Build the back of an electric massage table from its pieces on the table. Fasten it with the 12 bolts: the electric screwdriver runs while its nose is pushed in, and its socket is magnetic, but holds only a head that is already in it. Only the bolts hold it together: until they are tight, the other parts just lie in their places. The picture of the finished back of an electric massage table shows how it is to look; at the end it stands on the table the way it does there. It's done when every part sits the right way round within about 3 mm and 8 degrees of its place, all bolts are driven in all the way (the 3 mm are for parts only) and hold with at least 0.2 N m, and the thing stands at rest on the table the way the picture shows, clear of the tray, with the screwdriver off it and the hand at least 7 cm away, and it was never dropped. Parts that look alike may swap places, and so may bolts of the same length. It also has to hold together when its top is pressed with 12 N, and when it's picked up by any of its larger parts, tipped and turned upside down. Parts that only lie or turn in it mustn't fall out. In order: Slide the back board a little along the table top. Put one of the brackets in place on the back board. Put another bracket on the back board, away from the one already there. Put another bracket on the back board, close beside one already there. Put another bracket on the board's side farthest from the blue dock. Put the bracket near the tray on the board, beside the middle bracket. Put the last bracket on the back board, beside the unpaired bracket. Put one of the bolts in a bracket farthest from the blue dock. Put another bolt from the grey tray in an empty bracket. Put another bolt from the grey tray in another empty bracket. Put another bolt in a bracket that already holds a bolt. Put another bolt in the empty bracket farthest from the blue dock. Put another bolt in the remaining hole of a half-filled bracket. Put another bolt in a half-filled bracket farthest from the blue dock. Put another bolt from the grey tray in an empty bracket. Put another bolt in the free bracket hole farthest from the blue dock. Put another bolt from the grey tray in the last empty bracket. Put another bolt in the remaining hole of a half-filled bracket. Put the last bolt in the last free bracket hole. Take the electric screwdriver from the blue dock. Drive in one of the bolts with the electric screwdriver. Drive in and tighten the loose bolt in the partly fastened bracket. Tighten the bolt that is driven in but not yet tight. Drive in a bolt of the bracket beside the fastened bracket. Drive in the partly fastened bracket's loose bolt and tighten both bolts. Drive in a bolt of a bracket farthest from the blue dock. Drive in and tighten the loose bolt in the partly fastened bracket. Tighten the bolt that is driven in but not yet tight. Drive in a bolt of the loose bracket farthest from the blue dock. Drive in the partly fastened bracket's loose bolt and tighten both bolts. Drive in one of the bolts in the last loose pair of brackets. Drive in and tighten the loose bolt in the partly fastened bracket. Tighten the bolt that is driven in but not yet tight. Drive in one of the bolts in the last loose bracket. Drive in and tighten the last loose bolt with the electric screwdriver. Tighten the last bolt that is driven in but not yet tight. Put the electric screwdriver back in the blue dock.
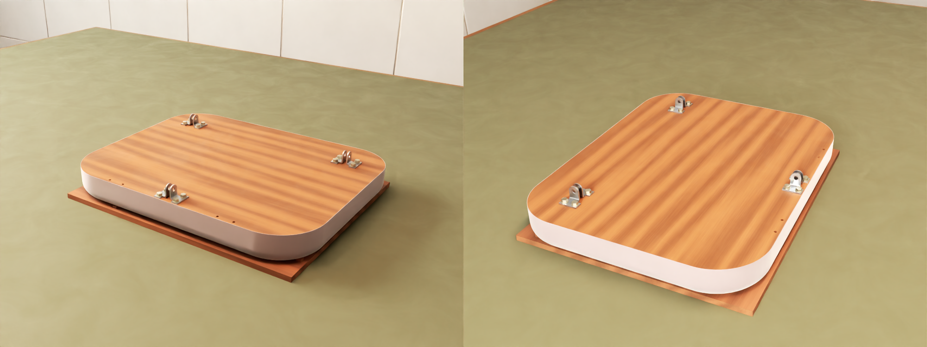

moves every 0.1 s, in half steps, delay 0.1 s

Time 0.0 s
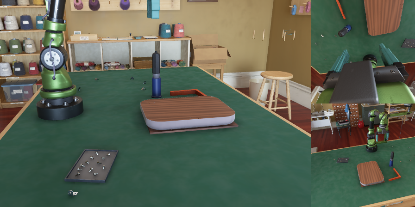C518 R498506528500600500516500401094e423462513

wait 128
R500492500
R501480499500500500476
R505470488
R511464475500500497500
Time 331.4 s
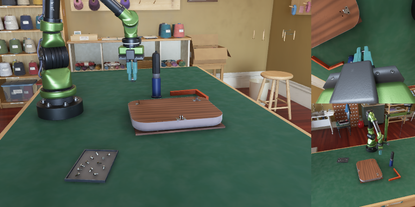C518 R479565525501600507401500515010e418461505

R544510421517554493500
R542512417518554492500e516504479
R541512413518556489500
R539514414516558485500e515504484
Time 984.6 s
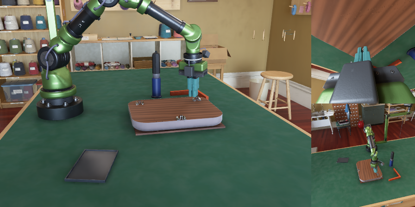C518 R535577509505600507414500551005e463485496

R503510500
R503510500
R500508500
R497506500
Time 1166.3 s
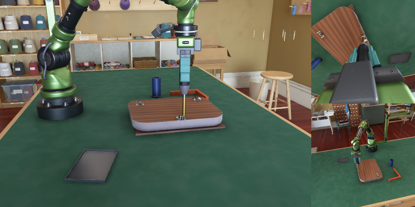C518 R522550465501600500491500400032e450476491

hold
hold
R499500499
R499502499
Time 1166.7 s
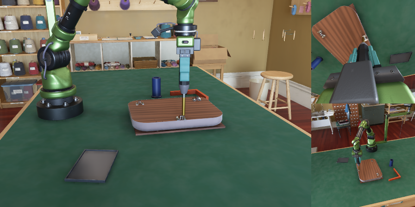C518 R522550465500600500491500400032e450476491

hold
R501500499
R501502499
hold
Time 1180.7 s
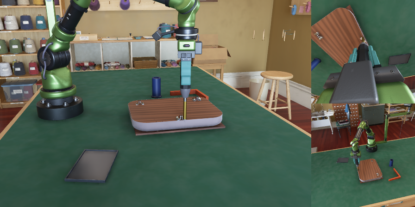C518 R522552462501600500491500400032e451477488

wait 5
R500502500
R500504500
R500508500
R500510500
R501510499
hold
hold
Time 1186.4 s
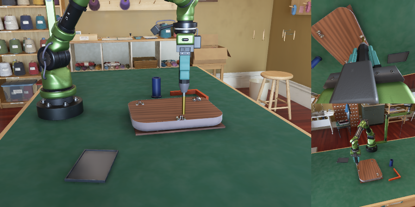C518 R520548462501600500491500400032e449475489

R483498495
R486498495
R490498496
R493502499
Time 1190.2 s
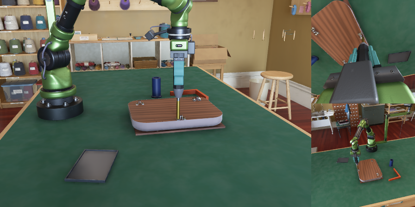C518 R517552461500600500491500400032e447474489

hold
hold
hold
hold
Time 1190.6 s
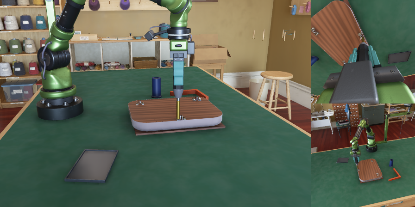C518 R517552461501600500491500400032e446474489

hold
hold
R500504500
R500500500
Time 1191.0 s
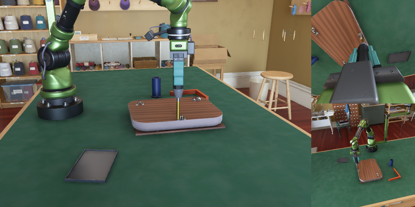C518 R517552461501600500491500400032e447474489

R500500500
R500500500
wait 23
R500496500
R500492500
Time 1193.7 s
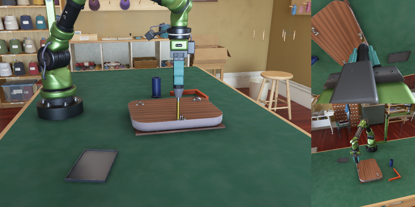C518 R517551461500600500491500400032e447474489

R501488501
R501486501
R500492503
R497496506
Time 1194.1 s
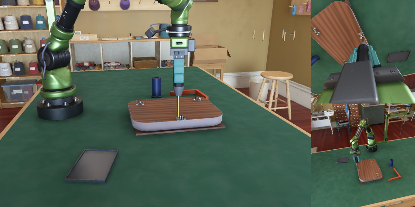C518 R517550462501600500491500400032e446474490

R498498509
R496498510
R498498509
R499498507
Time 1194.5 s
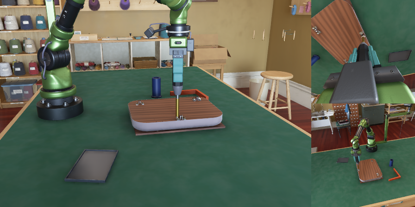C518 R516550464501600500491500400032e446473490

hold
hold
R500500500
R500502500
hold
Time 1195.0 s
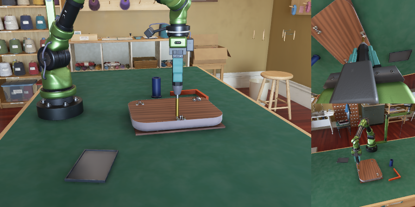C518 R516550464501600500491500400032e446473491

R500500500
R500500500
hold
hold
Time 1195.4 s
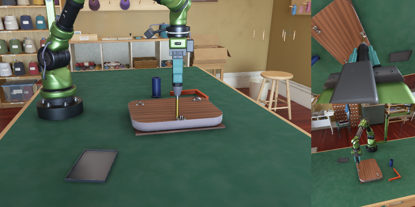C518 R516551464501600500491500400032e446473491

hold
hold
hold
hold
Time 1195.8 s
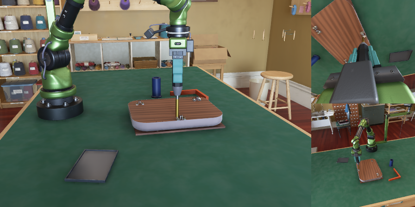C518 R516551464500600500491500400032e446473491

hold
R500500500
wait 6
R501500501
R501502501
hold
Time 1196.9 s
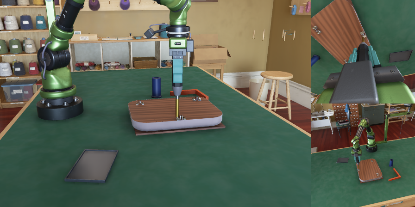C518 R516551464500600500491500400032e446473491

R500504500
R500504500
R500504500
R500506500
hold
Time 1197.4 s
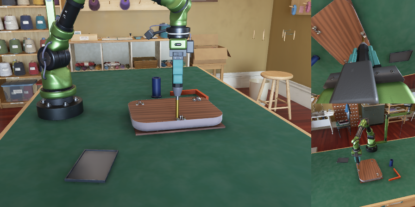C518 R516551464500600500491500400032e446473491

R500502500
R499500499
R500500500
R500500500
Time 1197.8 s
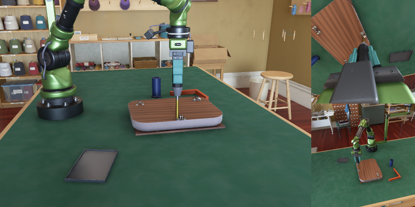C518 R516551464501600500491500400032e446473491

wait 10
R500502500
R500506500
R500508500
R500510500
R500510500
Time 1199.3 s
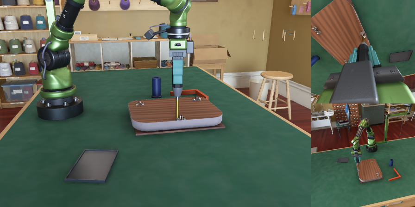C518 R516552464500600500491500400032e446473490

hold
R497508500
hold
R500508500
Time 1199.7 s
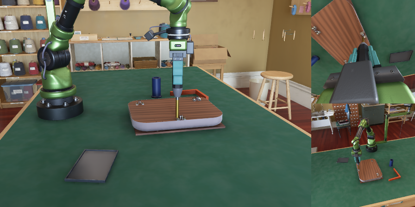C518 R516552464501600500491500400032e446473491

hold
hold
hold
hold
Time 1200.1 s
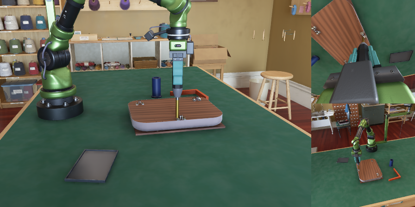C518 R516552464500600500491500400032e446473490

hold
hold
hold
R500506500
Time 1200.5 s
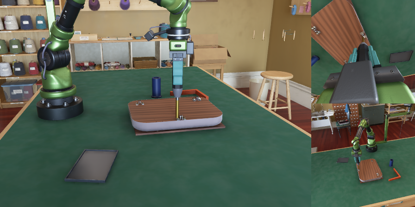C518 R516552464500600500491500400032e446473490

hold
hold
R500508500
hold
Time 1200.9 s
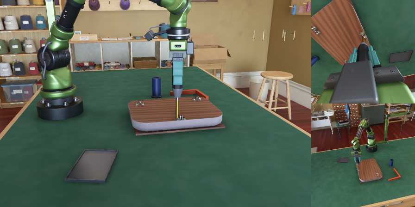C518 R516552464500600500491500400032e446473490

R500508500
hold
hold
hold
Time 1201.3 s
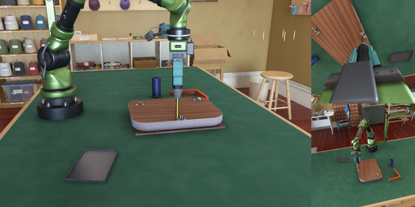C518 R516553464500600500491500400032e446473490

hold
hold
hold
hold
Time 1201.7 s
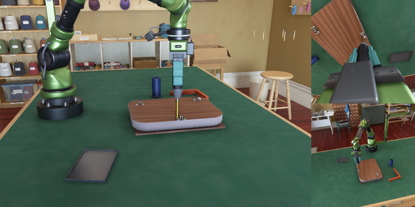C518 R516553464500600500492500400032e446473490

hold
hold
hold
hold
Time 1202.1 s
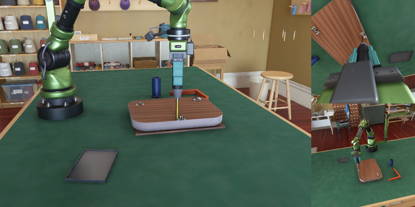C518 R516553464500600500491500400032e446473490

hold
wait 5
R500504500
R500502500
R500500500
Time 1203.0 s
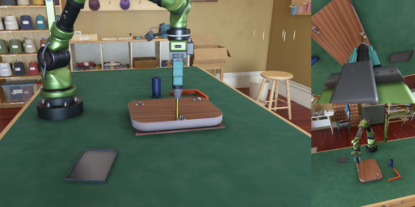C518 R516552464500600500491500400032e446473490

R500500500
R500500500
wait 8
R500498500
R500494500
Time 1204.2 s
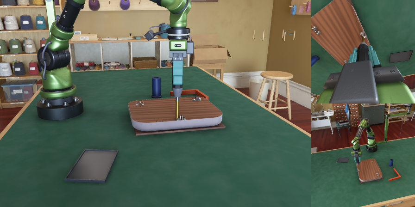C518 R516552464500600500491500400032e446473490

R499490501
R499486501
R500486497
R501494493
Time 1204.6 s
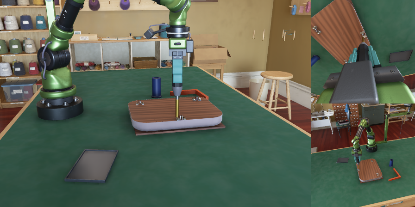C518 R516550464501600500491500400032e446473491

R502498489
R502496489
R501498490
R501498493
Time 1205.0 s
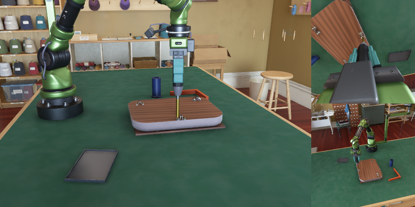C518 R517550462500600500491500400032e446474490

R501500496
hold
R500502500
hold
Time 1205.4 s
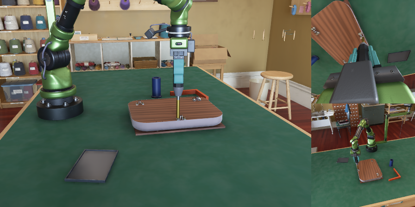C518 R517551461501600500491500400032e446474490

R500502500
hold
R500500500
R500502500
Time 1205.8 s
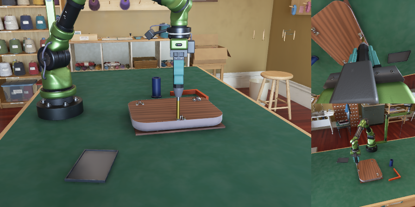C518 R517551461501600500491500400032e447474489

R499504501
R499506501
R500508500
R500508500
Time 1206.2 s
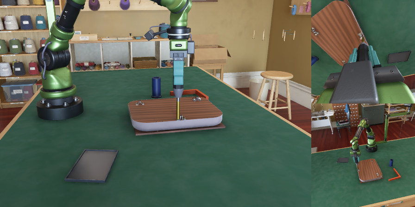C518 R517552461501600500491500400032e447474489

hold
R499508501
R499508501
hold
